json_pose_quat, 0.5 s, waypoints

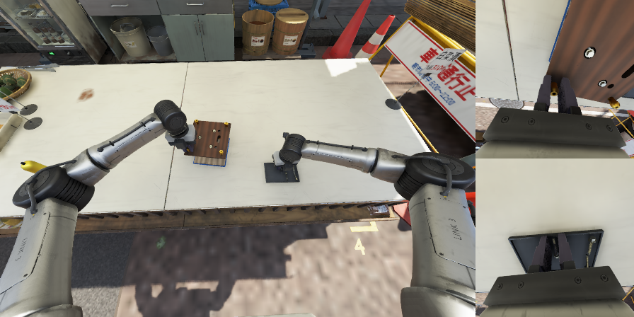R 515 -211 18, 7 0 -100, 7 -100 0, 16. L 562 182 127, -2 -4 -100, 1 -100 3, 16. Base. Head -2 63. Camera 223 -3 670, 45 -2 -89, -4 -100 0
{"right": {"position": [0.515, -0.211, 0.018], "rotation": [0.000, 0.999, 0.034, 0.033], "gripper": 0.016}, "left": {"position": [0.562, 0.182, 0.127], "rotation": [0.017, 1.000, 0.002, -0.010], "gripper": 0.016}, "base": [0.000, 0.000, 0.000], "head": [-0.042, 1.099]}

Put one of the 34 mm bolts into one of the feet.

{"right": {"position": [0.515, -0.210, 0.017], "rotation": [0.001, 0.999, 0.038, 0.034], "gripper": 0.006}, "left": {"position": [0.562, 0.182, 0.126], "gripper": 0.031}}
